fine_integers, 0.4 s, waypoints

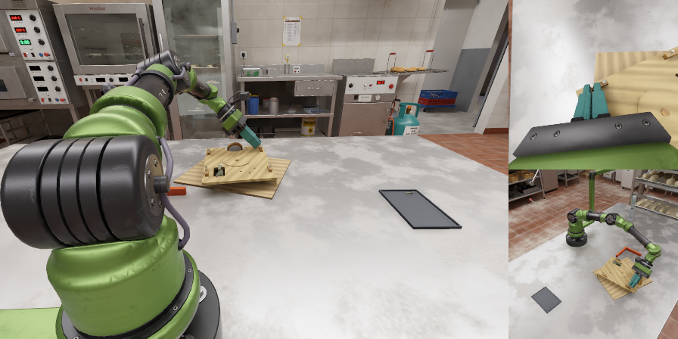R 582 -149 58, -10 -69 -72, -99 15 -1, 6. Camera -174 -122 314, 90 -2 -43, -3 -100 -1
58215,-14925,5804,16102,-18896,6641,604

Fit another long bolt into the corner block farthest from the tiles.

58154,-14835,5563,16096,-18893,6642,382
